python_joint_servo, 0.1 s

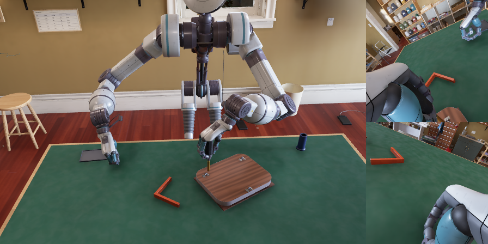R joints 3 51 13 109 62 -56 6, 542 -486 772, -4 23 -97, 100 5 -3, 0, tips 24 50 133, 28 65 135, 9 55 83. L joints 67 25 -42 103 59 -79 -12, 699 -23 937, 0 -3 -100, -45 89 -3, 22, tips 25 -38 153, 34 -81 154, 9 -81 154. Torso joints 476. Base. Camera 1793 -144 1795, -85 0 -53, 2 100 -3
right.servo_j([0.059, 0.893, 0.227, 1.908, 1.079, -0.972, 0.105])
right.gripper.move(0.000)
right.move_thumb(0.024, 0.050, 0.133)
right.move_index(0.028, 0.065, 0.135)
right.move_middle(0.009, 0.055, 0.083)
left.servo_j([1.168, 0.434, -0.734, 1.801, 1.033, -1.380, -0.202])
left.gripper.move(0.022)
left.move_thumb(0.025, -0.038, 0.153)
left.move_index(0.034, -0.081, 0.154)
left.move_middle(0.009, -0.081, 0.154)
torso.move(0.476)
base.move(0.000, 0.000, 0.000)

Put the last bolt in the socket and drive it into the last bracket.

right.servo_j([0.057, 0.894, 0.227, 1.922, 1.058, -0.970, 0.112])
right.move_thumb(0.024, 0.053, 0.131)
right.move_index(0.028, 0.062, 0.134)
right.move_middle(0.009, 0.055, 0.082)
left.servo_j([1.169, 0.434, -0.734, 1.803, 1.034, -1.381, -0.201])
left.gripper.move(0.007)
left.move_thumb(0.025, -0.065, 0.144)
left.move_index(0.032, -0.068, 0.150)
left.move_middle(0.008, -0.070, 0.150)
